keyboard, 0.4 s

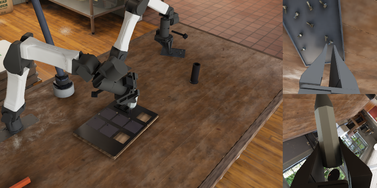R -7 674 873, 75 54 39, -11 -47 88, 34. L 201 860 1591, 0 100 0, -54 0 -84, 12. Camera 883, 2 60 80, 100 -4 0

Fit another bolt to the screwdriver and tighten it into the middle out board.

R> x10 L> f7
